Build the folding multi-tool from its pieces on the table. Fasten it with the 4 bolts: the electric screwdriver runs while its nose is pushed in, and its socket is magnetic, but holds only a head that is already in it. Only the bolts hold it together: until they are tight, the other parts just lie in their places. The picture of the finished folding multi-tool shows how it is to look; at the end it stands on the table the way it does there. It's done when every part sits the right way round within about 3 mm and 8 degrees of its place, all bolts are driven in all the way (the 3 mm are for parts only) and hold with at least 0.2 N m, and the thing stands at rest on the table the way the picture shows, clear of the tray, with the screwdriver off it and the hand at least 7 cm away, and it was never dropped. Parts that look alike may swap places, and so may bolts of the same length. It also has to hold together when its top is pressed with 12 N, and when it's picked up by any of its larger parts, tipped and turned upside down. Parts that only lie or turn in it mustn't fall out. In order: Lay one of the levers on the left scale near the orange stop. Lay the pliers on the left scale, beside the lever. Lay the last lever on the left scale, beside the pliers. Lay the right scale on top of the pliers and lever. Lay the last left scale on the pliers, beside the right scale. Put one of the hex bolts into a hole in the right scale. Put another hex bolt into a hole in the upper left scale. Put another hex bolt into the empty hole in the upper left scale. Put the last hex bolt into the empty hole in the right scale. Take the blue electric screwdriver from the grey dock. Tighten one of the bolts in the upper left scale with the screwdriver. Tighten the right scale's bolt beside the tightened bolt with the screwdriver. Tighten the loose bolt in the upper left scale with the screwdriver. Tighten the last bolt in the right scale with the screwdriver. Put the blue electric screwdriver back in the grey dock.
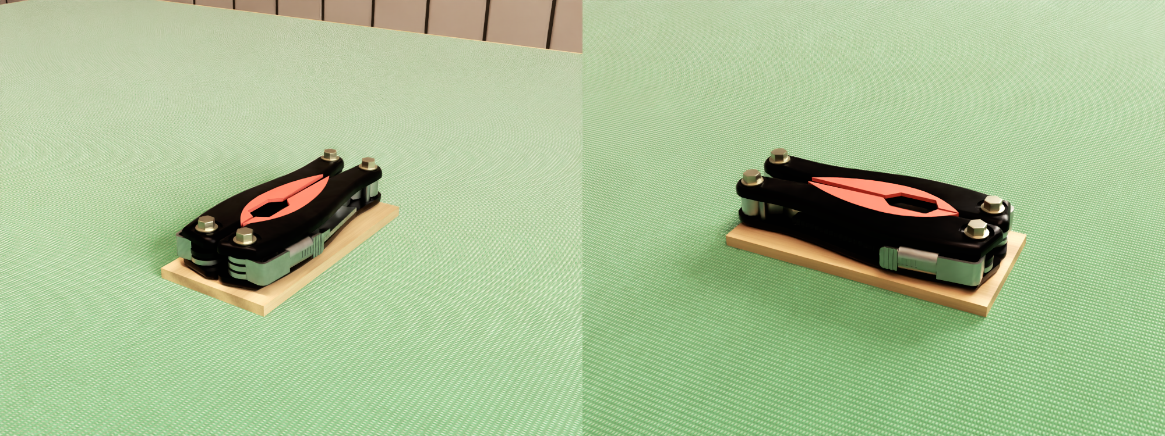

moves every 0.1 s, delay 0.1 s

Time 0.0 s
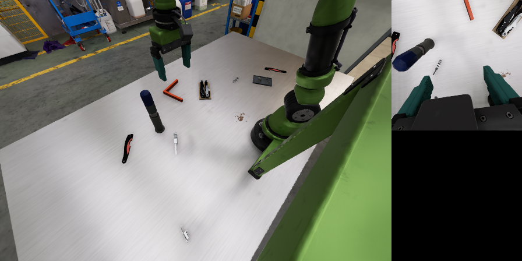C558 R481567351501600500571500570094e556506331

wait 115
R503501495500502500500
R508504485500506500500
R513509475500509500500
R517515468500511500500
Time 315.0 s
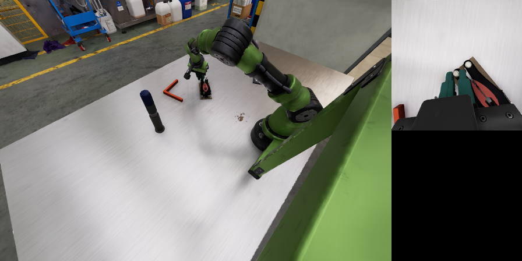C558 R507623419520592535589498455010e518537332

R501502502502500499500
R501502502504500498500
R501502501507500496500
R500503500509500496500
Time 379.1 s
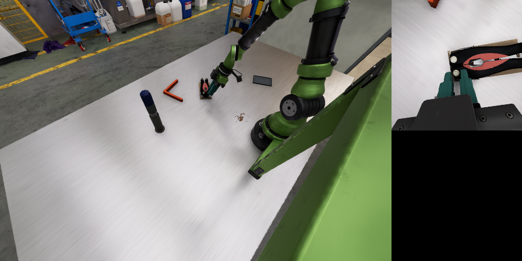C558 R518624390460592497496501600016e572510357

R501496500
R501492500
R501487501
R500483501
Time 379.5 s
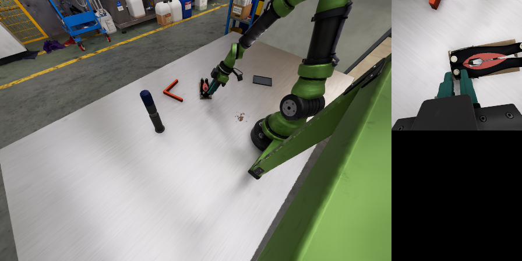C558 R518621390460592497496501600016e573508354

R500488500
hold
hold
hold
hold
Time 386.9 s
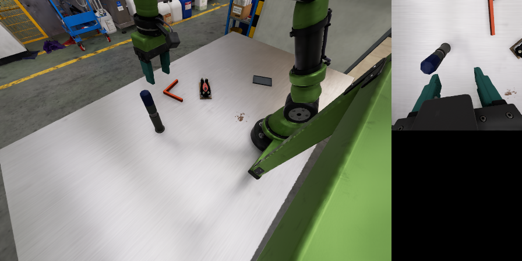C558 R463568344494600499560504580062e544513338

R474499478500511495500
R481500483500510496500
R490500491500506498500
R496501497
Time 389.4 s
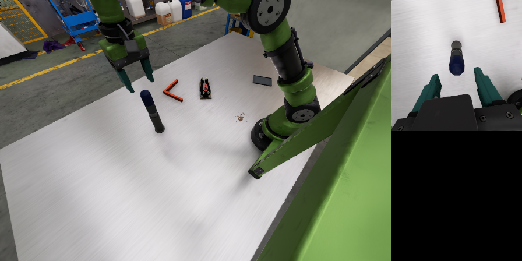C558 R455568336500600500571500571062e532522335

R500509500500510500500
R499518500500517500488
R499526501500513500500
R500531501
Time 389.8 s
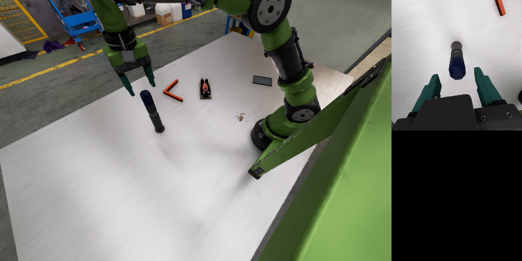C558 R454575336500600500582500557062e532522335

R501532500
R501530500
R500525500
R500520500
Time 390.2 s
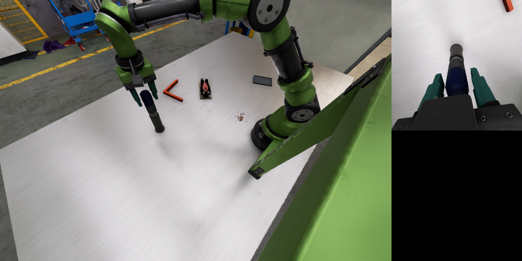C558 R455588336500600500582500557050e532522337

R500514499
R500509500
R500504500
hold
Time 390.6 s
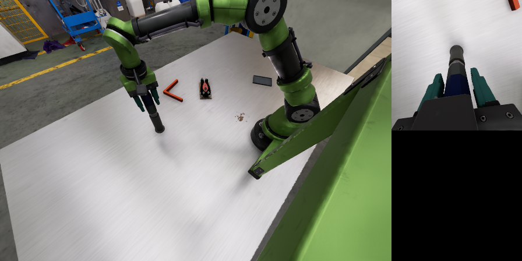C558 R455593336500600500582500557050e531523337

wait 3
R500500500500500500460
R500500500500500500460
R500500500500500500460
hold
R500500500500500500460
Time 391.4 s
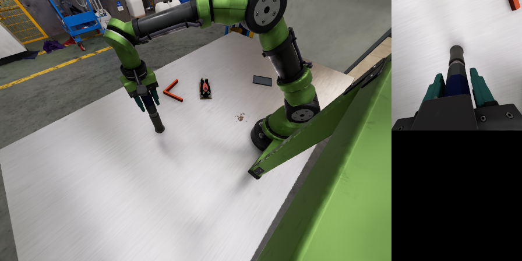C558 R455593336500600500582500557035e531523337

hold
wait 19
R500497500
R499493500
R499485500
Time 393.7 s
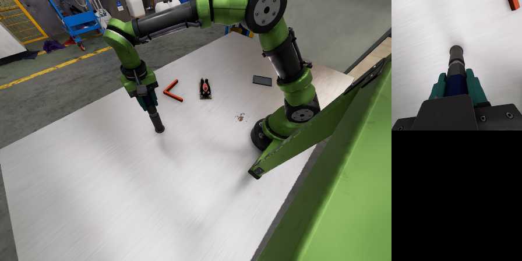C558 R455592336500600500582500557034e531523337

R500477501
R500469501
R500465500
R499462499
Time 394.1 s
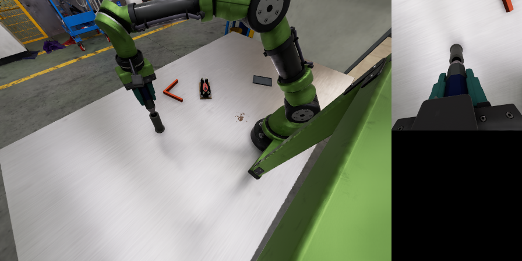C558 R455582336500600500582500557034e532522336

R499461498
R499464499
R500469500
R505476506500497500500
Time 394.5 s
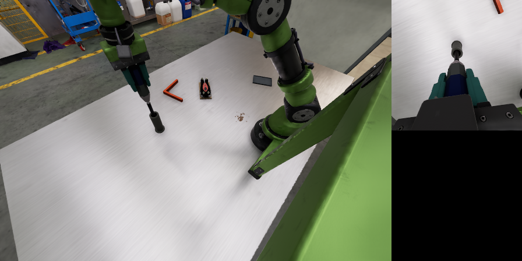C558 R454566336500600500582500557034e530523333

R512481512500493500500
R521485521500488500500
R528488527500484500500
R533491532500483500500
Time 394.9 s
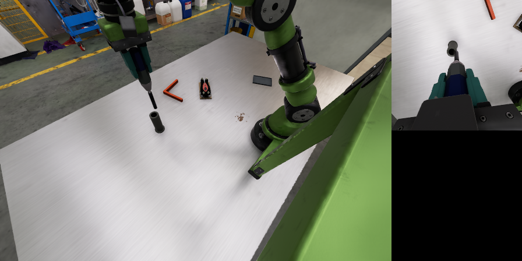C558 R461559343500600499574500568034e538517336

R536494534500483500500
R538496536500483499500
R538497537500483499500
R538500537500483500500
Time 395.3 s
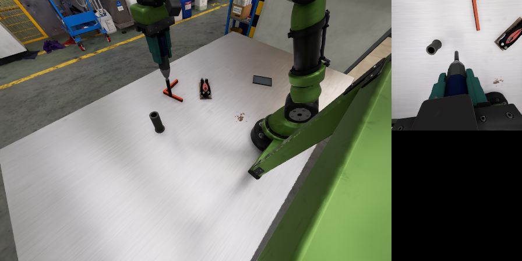C558 R476557357500600499554500584034e553509339

R538502537501482500500
R537504537501482499500
R536507536500483499500
R535512534500483500500
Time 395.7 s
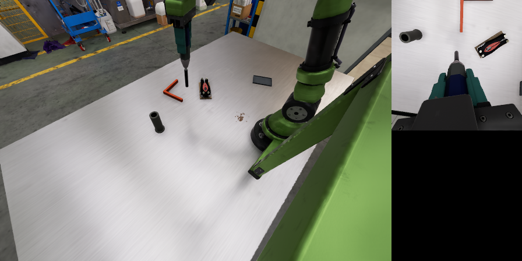C558 R492559373500600500530500595034e563505340

R535518532500482500500
R531524529500483499500
R525528524500485499500
R516527516500489500500
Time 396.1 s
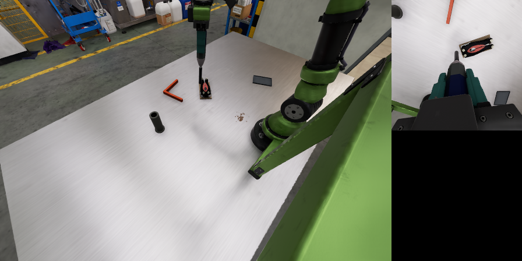C558 R506568386501600499505501600034e568504340

R508522509500494500500
R502513504501497500500
hold
R500499500500500500500
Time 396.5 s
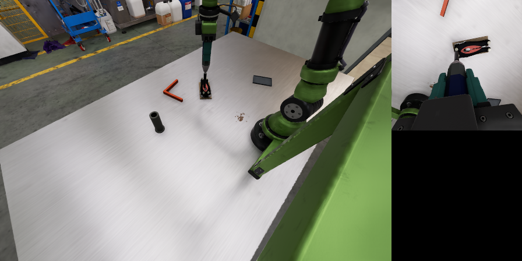C558 R509576390500600500496500600034e569505341

hold
R500499500
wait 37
R500500500
R499503500
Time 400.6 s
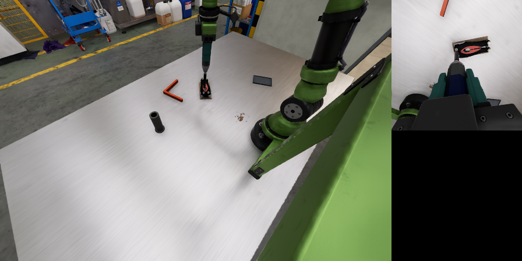C558 R509576390501600500497500600034e568505341

R498507500499500499500
R498510500
R499511500
R500509500
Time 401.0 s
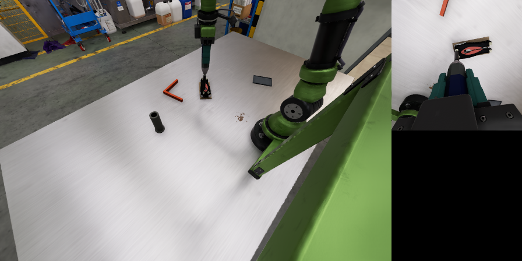C558 R509580390502600499497501600034e567505343

R501507500
R500506501
R500505501
R500503500
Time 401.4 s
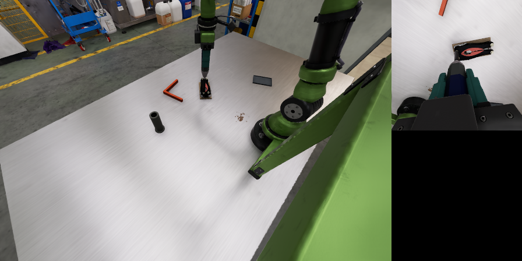C558 R509584390501600499497501600034e567506344

R500502500
R500501500
R500500500
R500500500
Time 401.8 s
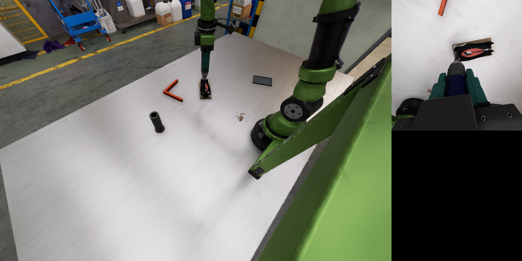C558 R509585390501600499497501600034e567506344

R500501500
hold
R500502500
R500503500
R500503500
R500503500
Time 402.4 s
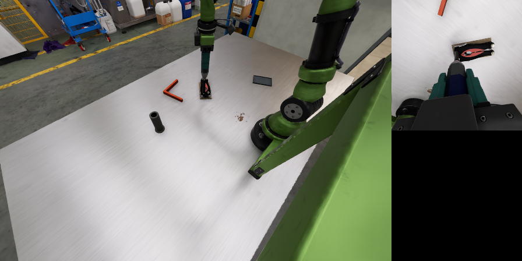C558 R509585390501600499497501600034e566506344

R500504500
hold
hold
hold
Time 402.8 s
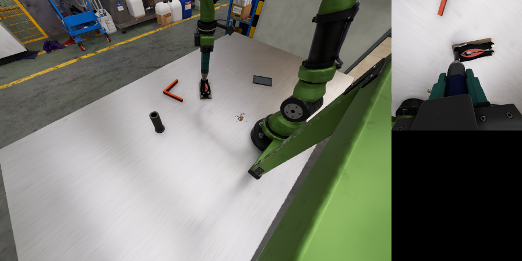C558 R509586390502600499497501600034e566506344

hold
hold
hold
R500503500
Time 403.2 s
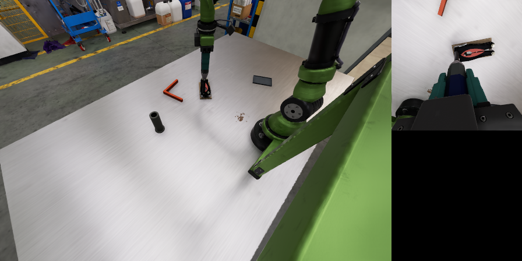C558 R509586390502600499497501600034e566506344

R500505500
R500506500
R500507500
R500508500
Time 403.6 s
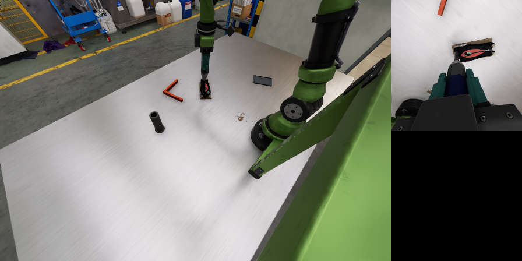C558 R509586390502600499497501600034e566506344

R501508500
R501509500
hold
R500510499
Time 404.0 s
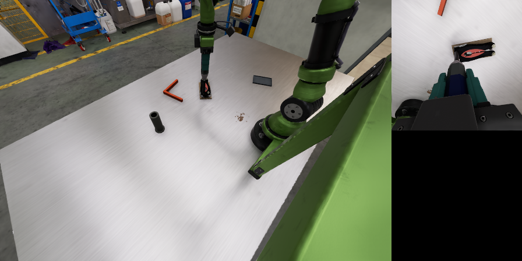C558 R509587390502600499497501600034e566506345

R501510499
R501511499
hold
hold
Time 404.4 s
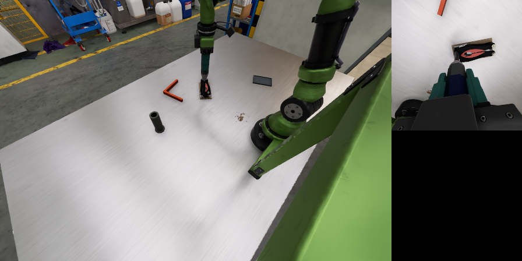C558 R509587390502600499497501600034e566506344

R501511500
hold
hold
hold
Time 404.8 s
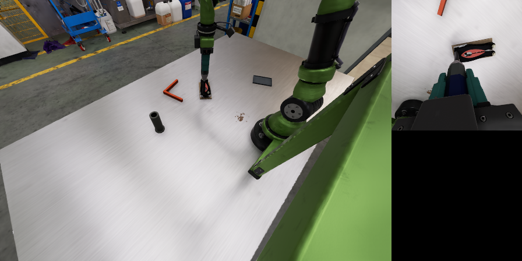C558 R509587390502600499497501600034e566506344

hold
hold
hold
hold
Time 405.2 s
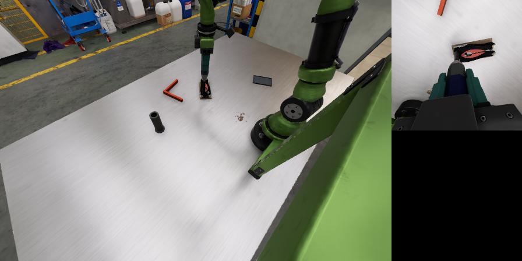C558 R509587390501600499497501600034e566506345

hold
hold
hold
hold
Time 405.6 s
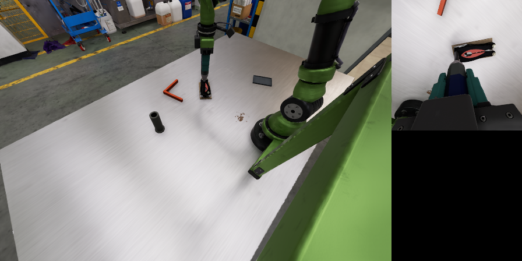C558 R509587390502600499497501600035e566506345

hold
R500509499500498500500
R500508499500496500500
R499491501
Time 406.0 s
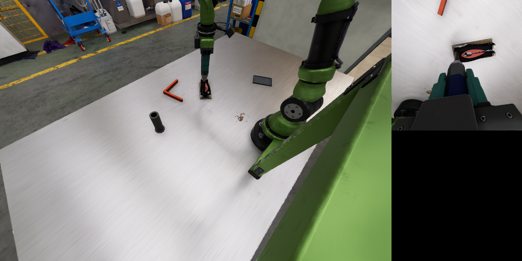C558 R509587390502600499495501600035e566506345

R497469502
R497468502
hold
R500497500
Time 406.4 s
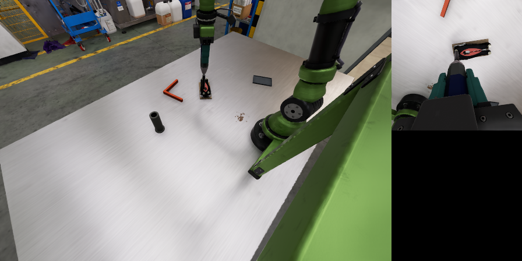C558 R508578391502600499493501600035e567506343

hold
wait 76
R508503500500500501500
R522509499
R525511499500500501500
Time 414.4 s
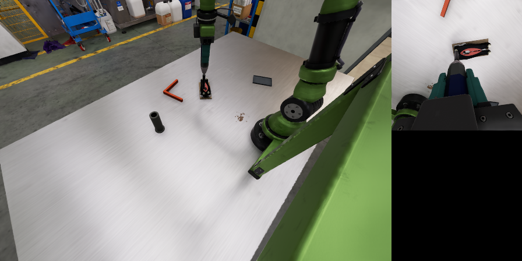C558 R510580391501600499493501600034e569505341

R514509499
R504506499
R501505500
R500504500
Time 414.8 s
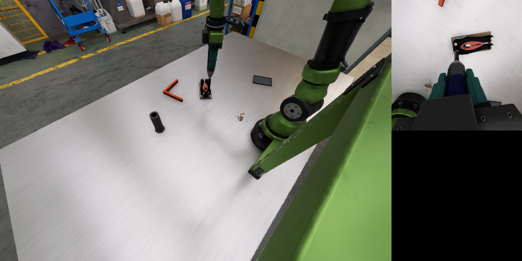C558 R516584390500600499493501600034e571504340

R500503500
R500504500
R500504500
R500504500
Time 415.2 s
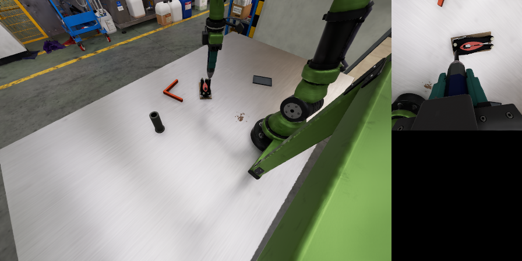C558 R516584391500600499493501600034e570504340

hold
R501502500
hold
hold
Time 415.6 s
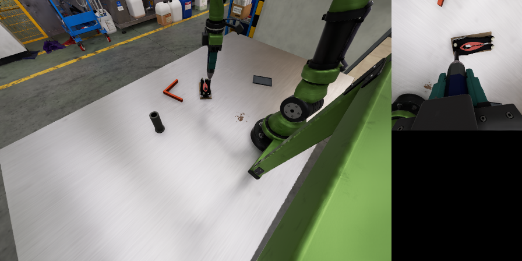C558 R516585390500600499493501600034e570504340

R500503500
hold
R501504500
hold
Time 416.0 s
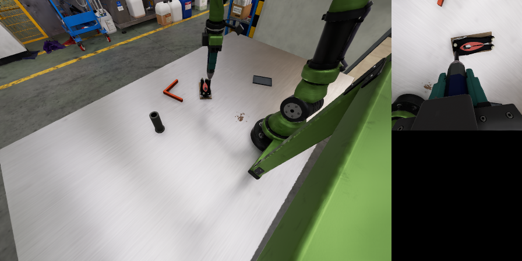C558 R516585391500600499493501600034e570504341

hold
hold
hold
hold
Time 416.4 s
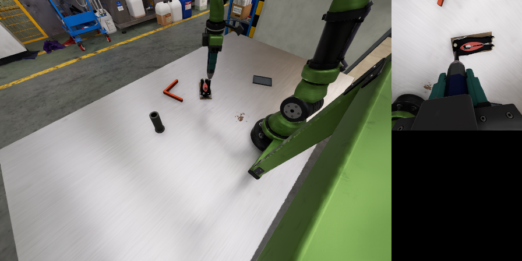C558 R516586391500600499493501600034e570504341

hold
R500504500
R500505500
R500506500500500500500
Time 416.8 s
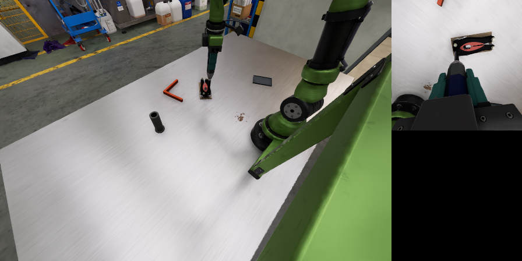C558 R516586391500600499493501600034e570504341

R500507500
R500507500
R500508500
R501509500
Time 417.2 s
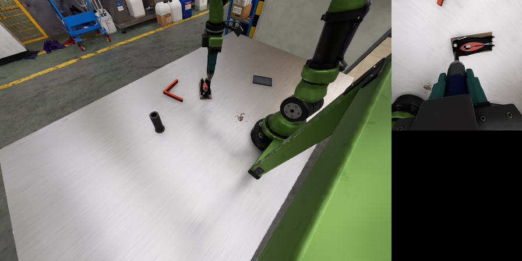C558 R516587391500600499493501600034e570504341

R501510500
R500511500
hold
hold
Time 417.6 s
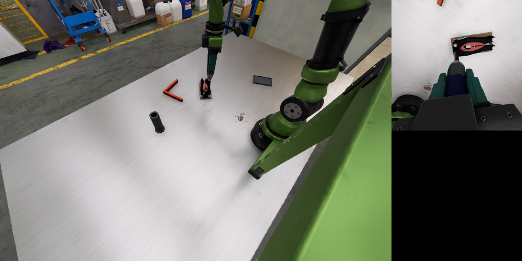C558 R516587391500600498493502600034e570504341

R501511499
hold
R501511500
hold
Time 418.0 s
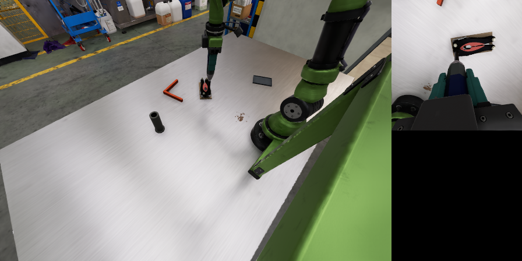C558 R516587391500600499493501600034e570504341

R501511500
hold
hold
hold
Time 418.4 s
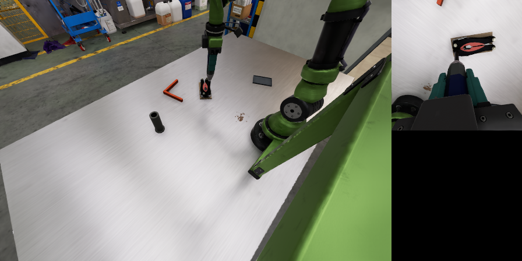C558 R516587391500600499493501600034e570504341

R501511500
hold
hold
hold
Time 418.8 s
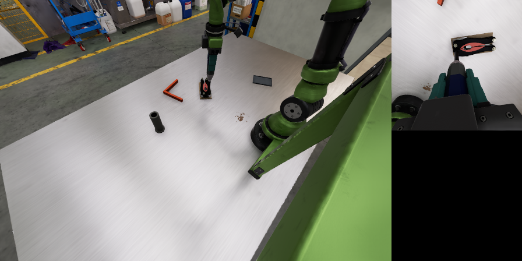C558 R516587391500600499493501600034e570504341

hold
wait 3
R501510500500498500500
R501505500500496500500
R499486502
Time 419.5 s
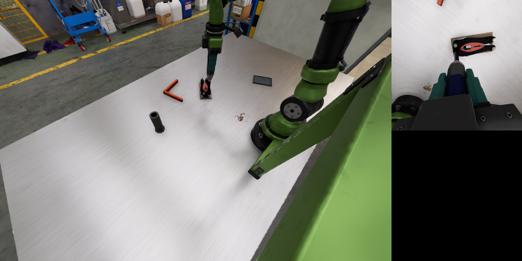C558 R516587391500600498491502600034e570504341

R497468503
R497473503
R498488501
hold
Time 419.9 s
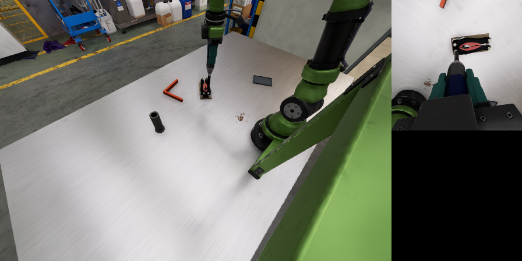C558 R515579392500600498490502599034e571504340

hold
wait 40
R500498501
R499493506
R498487513
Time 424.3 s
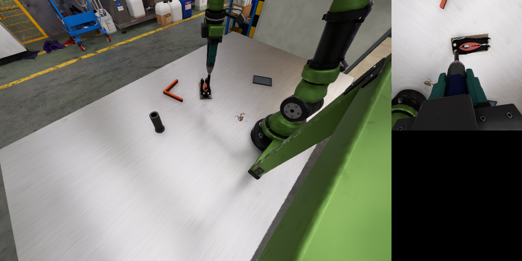C558 R515578392500600498490501599034e571504340

R495487523
R493490532
R492495539501500500500e488513530
R491498541
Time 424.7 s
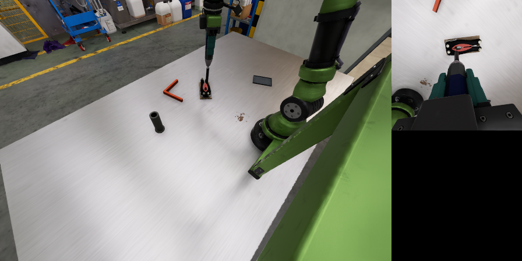C558 R512574403500600498490502599034e566508350

R491502537
R491505531
R494507523
R497508514
